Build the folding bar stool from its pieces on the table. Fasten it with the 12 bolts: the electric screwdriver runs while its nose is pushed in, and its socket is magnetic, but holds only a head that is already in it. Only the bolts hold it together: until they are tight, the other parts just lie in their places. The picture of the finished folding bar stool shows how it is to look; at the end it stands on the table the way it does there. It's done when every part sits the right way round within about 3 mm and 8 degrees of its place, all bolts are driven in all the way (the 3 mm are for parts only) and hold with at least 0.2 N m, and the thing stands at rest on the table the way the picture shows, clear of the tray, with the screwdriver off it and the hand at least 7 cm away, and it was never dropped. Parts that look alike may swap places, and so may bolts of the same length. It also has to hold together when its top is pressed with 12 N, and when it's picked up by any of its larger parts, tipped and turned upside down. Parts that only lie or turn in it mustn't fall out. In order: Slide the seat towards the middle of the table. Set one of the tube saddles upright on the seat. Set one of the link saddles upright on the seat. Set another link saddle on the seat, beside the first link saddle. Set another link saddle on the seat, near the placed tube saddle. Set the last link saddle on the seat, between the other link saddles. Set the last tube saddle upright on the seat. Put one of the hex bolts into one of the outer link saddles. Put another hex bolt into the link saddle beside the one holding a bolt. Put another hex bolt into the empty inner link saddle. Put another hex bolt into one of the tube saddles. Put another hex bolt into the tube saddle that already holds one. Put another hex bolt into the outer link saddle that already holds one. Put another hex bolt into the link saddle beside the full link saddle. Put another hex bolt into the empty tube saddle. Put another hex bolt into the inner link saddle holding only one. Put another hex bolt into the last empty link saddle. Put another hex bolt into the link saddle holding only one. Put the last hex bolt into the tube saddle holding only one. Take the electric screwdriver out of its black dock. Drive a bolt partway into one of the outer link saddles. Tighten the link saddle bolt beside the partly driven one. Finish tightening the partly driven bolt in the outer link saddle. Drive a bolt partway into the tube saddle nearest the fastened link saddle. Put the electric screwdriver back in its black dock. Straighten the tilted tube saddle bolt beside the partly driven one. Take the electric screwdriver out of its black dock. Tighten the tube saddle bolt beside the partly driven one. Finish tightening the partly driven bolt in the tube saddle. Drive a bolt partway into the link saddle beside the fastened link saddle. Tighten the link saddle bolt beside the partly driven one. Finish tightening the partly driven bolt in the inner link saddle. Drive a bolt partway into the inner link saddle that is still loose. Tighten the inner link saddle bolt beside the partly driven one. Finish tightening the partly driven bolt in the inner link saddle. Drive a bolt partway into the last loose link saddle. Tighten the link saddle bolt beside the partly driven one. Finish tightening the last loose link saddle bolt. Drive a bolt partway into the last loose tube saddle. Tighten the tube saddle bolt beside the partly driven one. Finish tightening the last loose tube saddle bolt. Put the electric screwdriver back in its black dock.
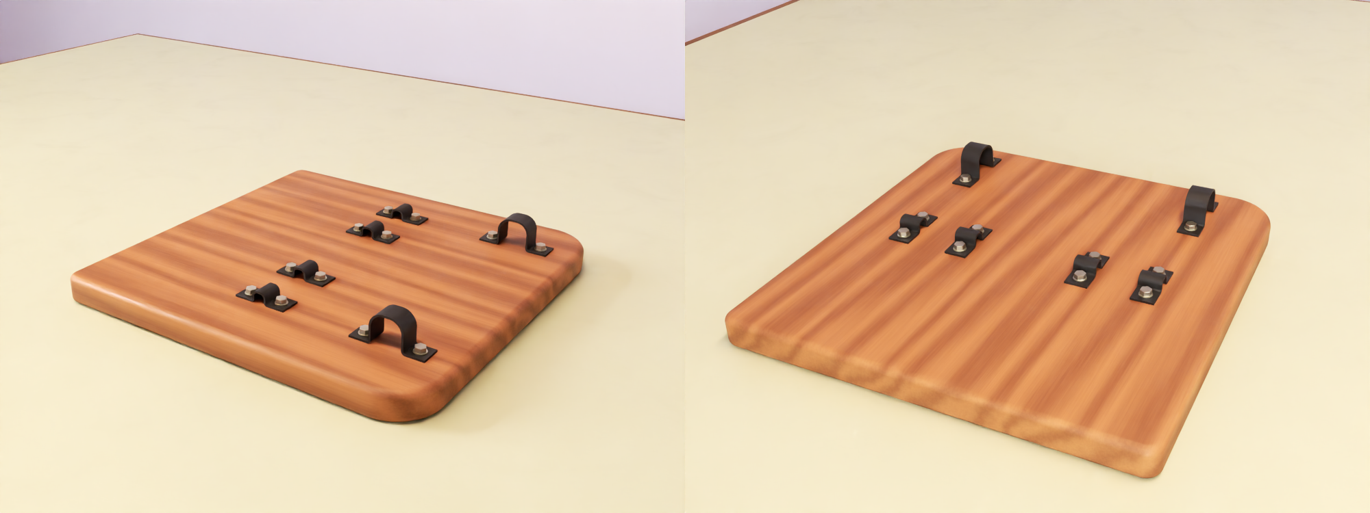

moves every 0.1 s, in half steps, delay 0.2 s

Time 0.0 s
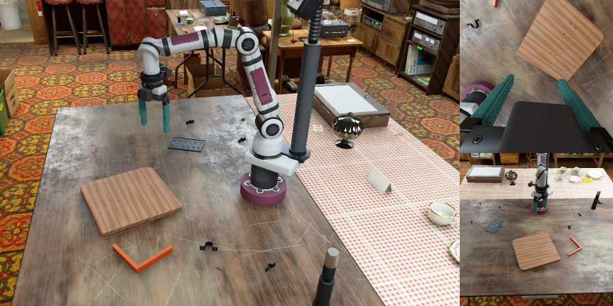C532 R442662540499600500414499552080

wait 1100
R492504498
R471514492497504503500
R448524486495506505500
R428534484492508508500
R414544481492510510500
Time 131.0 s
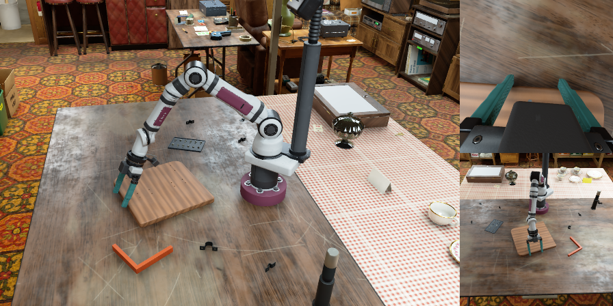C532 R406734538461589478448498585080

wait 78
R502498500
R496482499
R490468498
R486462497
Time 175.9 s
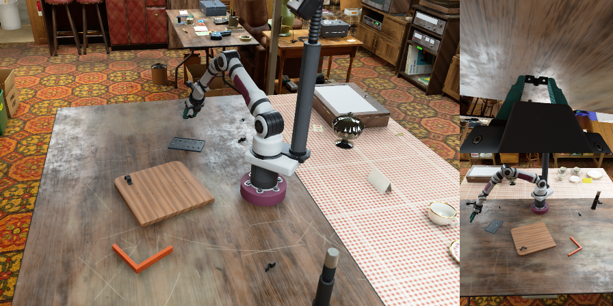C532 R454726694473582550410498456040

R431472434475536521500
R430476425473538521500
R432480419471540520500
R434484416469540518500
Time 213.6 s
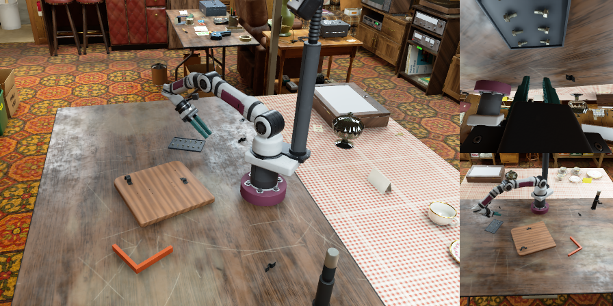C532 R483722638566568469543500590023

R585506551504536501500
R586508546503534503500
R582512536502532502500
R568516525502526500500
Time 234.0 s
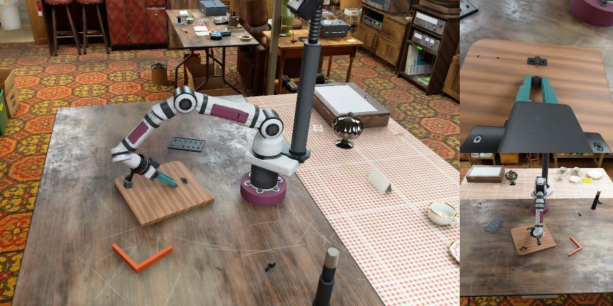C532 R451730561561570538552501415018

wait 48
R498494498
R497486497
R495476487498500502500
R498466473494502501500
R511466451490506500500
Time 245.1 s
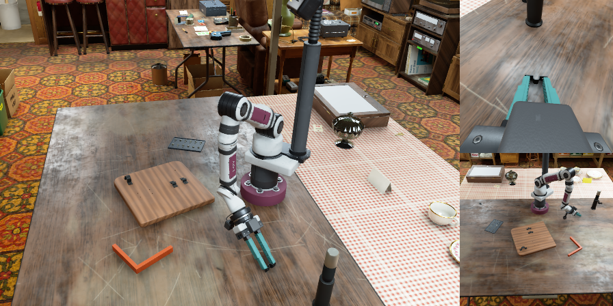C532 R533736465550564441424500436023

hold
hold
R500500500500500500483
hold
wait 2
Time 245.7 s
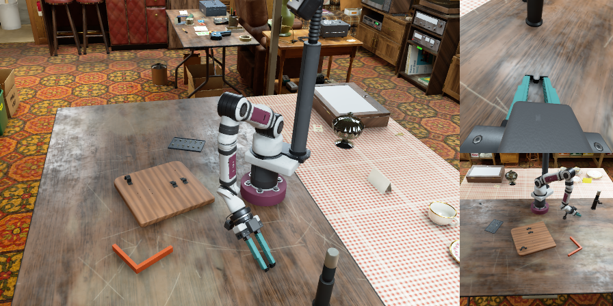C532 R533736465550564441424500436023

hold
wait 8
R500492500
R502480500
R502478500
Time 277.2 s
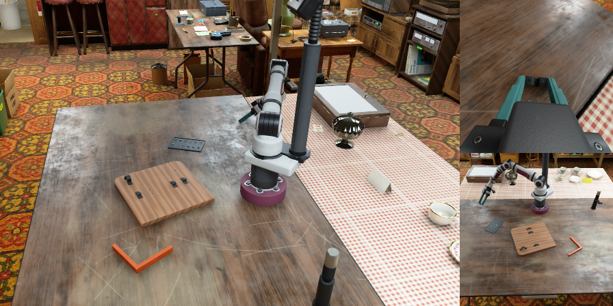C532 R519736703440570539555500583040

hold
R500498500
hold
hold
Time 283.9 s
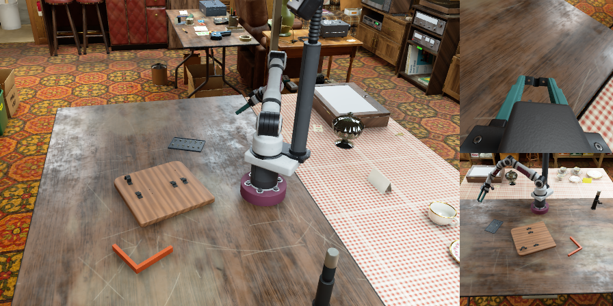C532 R513723701440571537556504583040

R407470449475500511500
R406472445476500509500
R409476439474500509500
R410478435474500509500
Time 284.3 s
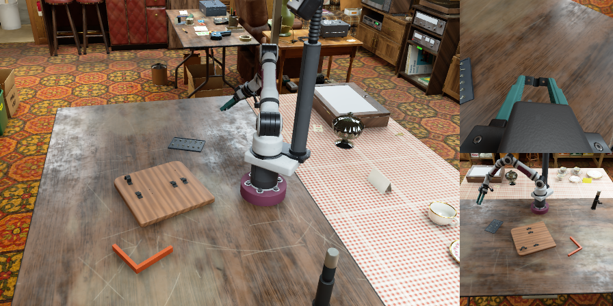C532 R493716691435571527556521580040

R413480432472502506500
R416482426472502504500
R421484423471500504500
R426486418471500504500
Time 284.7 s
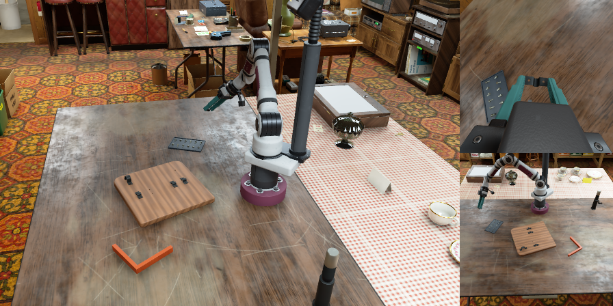C532 R475711677433573514556538573040

R431486413469500501500
R434488408469502499500
R439492405468502497500
R446494402468502495500
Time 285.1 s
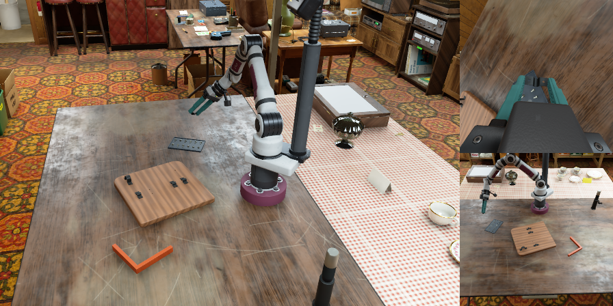C532 R460708659432573500557552563040

R454496400467500493500
R459500397467500491500
R464504394467502491500
R469508389468502489500
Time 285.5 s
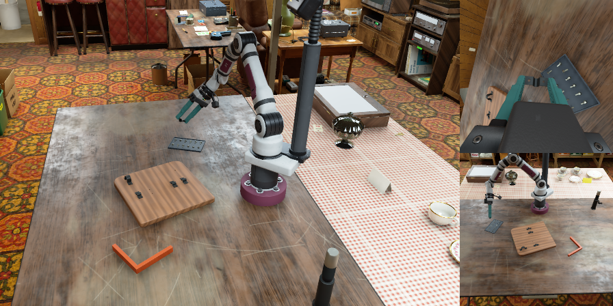C532 R449707639436575485561562549040

R475508388467502484500
R484508388467502483500
R492508388467502481500
R500508387468502479500
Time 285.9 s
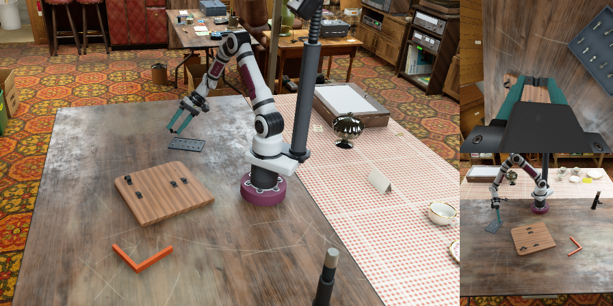C532 R443708616443576470569565533040

R506510387469502475500
R515512387471502473500
R522514388472502471500
R528516391472502467500
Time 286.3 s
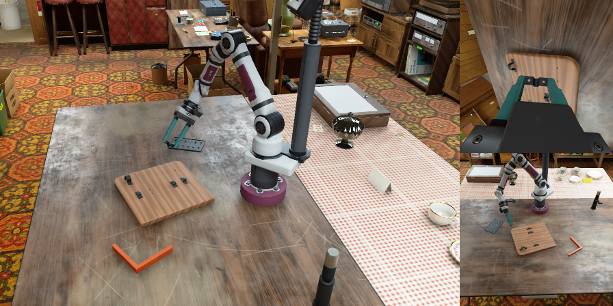C532 R443710592454577455580558518040

R535518395473502465500
R543518397475504464500
R551518399478504462500
R558516402480502459500
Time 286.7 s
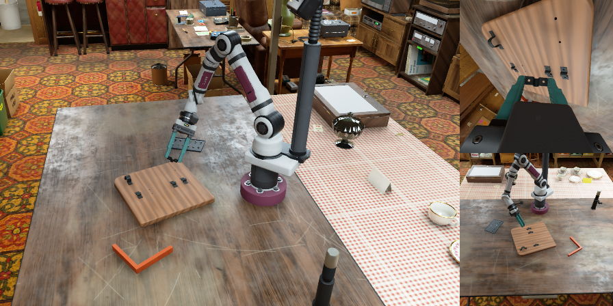C532 R450713570471576442591540506040

R560520411480500459500
R558528423484500462500
R547536443488502469500
R529540470494502480500
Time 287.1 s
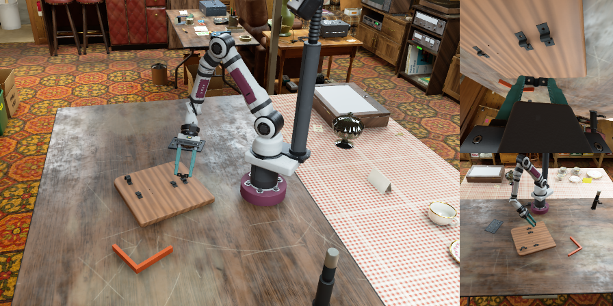C532 R462717550491573432599513501040

R513534488498500491500
R505518497
hold
R500500500
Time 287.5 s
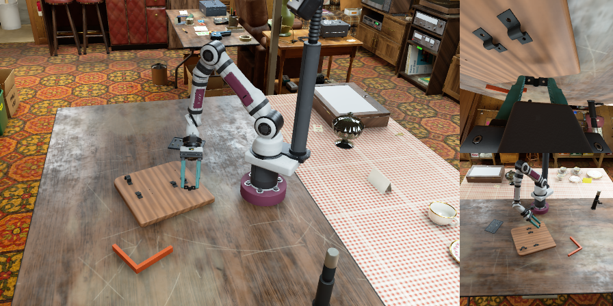C532 R467725544500571429600501500040

hold
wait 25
R500506500
R500518500
R498522500502502500500
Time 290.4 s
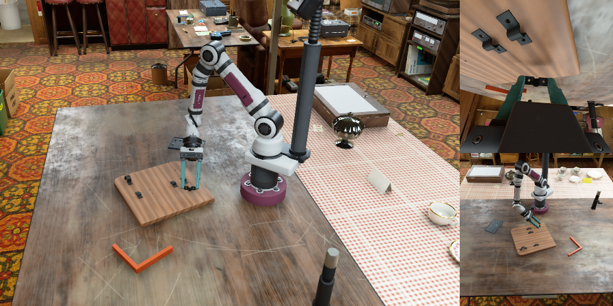C532 R467725544499571430600501500040

R498520500
R498514498
hold
hold
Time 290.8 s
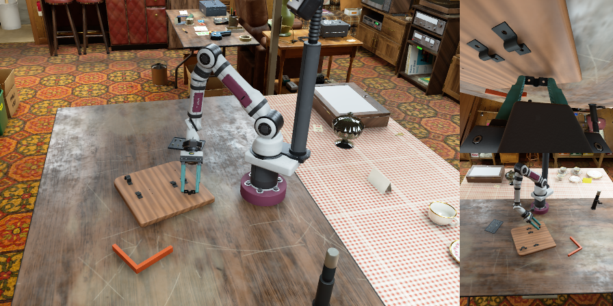C532 R467729544499571430600501499040

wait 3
R500500500500500500514
R500500500500500500508
hold
hold
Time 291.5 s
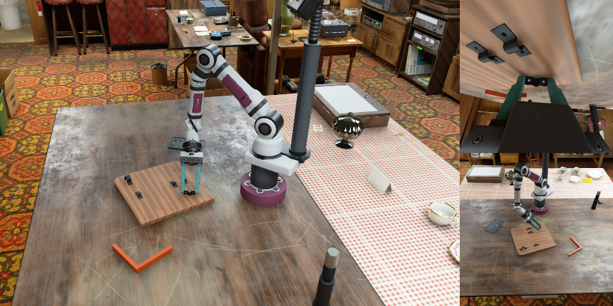C532 R467730544499572430600501499045

hold
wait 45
R499492504
R501484506
R503472505501496496500
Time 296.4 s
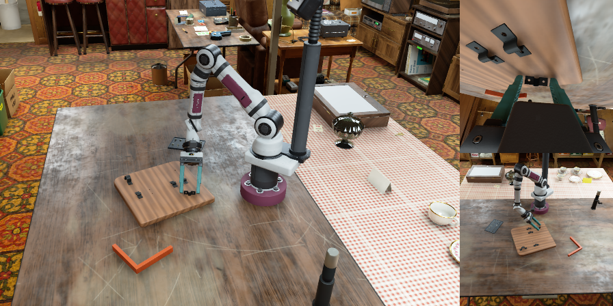C532 R467730544499572430600501499048

R509460498504492491475
R524462483509486479500
R540470468515478469500
R546480467525474462500
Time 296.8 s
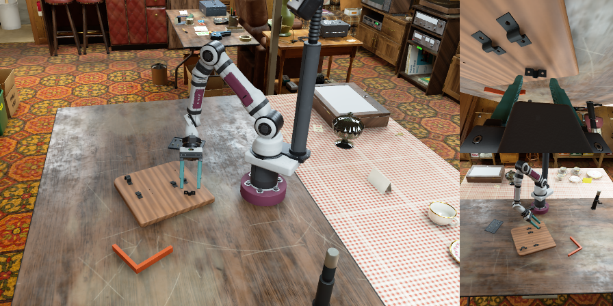C532 R467724544503573431600498502048

R547486473533474462500
R544490485541478464500
R540494494548480469500
R532498505552482477500
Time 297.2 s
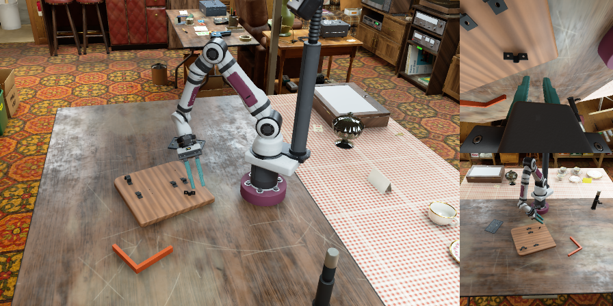C532 R477719538531579448595472515023

R522500511555484481500
R511500517557486490500
R500500516560488499500
R490500516560490507500
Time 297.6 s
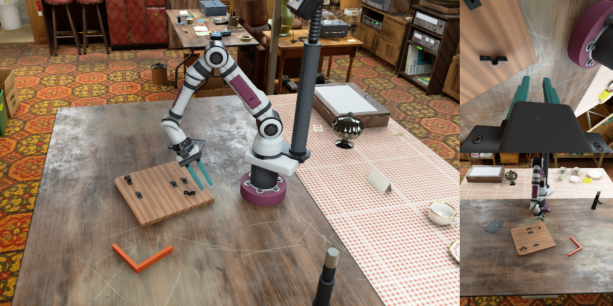C532 R484719539551585485586450512023

R482500515559490513500
R475500511555490520500
R467500503553488528500
R460500495548488535500
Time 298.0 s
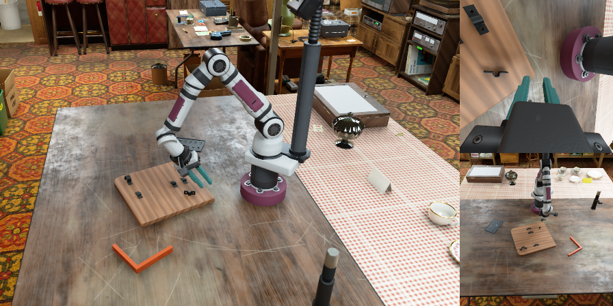C532 R482719543548584526587451497023

R455498488542486540500
R455500482536486543500
R456506476530488541500
R470518485518490531500
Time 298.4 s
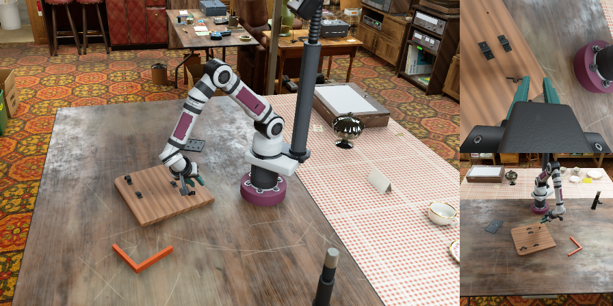C532 R473719543524577559597476492023

R485532501508494518500
R494526507
hold
R500502500
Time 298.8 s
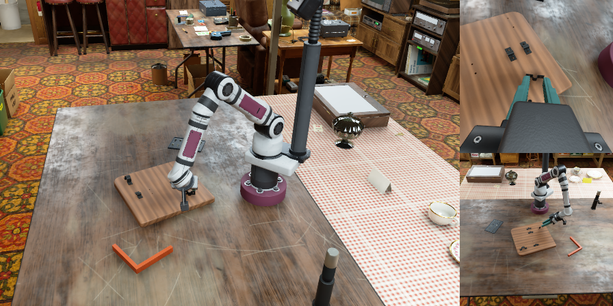C532 R467722540503570571600499497023

hold
hold
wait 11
R500504502
R501512506502500500500
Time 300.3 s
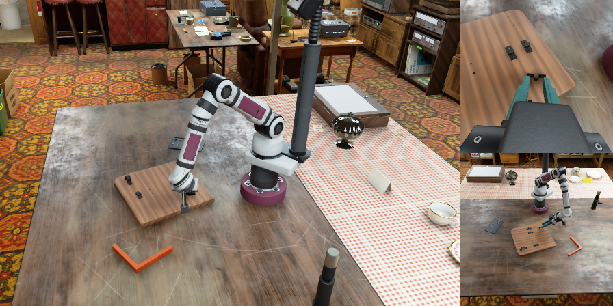C532 R467724540502570571600500497023

R501520513
R503526515
R501524513500502500500
R500518508
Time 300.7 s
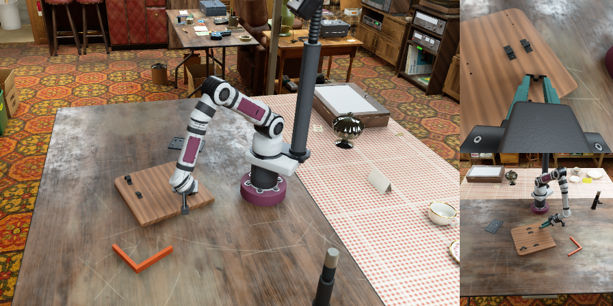C532 R467727542502570572600500497023

R499512504
hold
hold
hold
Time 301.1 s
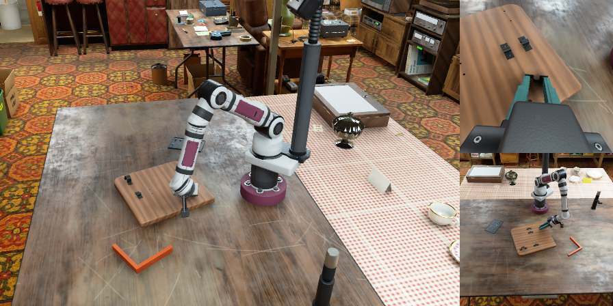C532 R467730544503570572600500496023

hold
hold
hold
R500500502
R499500504
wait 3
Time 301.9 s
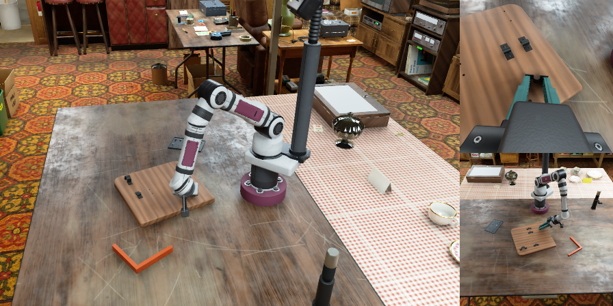C532 R467730544503570572600500496023

hold
hold
hold
R500500498
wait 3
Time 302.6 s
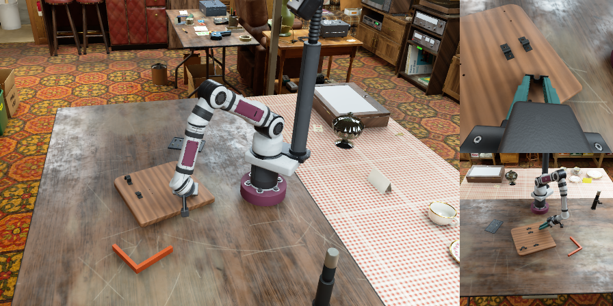C532 R467730544503570572600500496023

hold
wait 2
R500500500500500500483
hold
hold
